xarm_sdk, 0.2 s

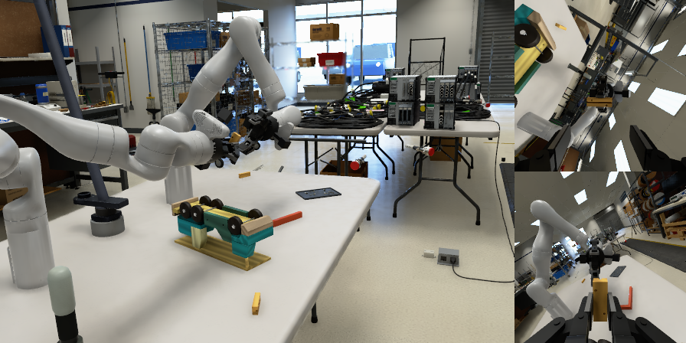R 472 -59 307, -1 99 -13, 87 -5 -50, 18. L 465 73 309, 0 -100 -1, 49 -1 87, 77. Camera 989 -1062 509, -39 89 -24, 92 39 -4
right.set_servo_cartesian([472.2, -58.8, 307.2, -104.6, -59.2, 13.3])
right.set_gripper_position(176)
left.set_servo_cartesian([465.4, 72.6, 309.1, 90.7, 29.7, 0.4])
left.set_gripper_position(763)

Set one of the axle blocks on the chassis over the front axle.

right.set_servo_cartesian([476.9, -65.3, 296.6, -122.0, -57.0, 28.5])
right.set_gripper_position(1)
left.set_servo_cartesian([448.6, 123.4, 301.9, 95.2, 27.4, 2.0])
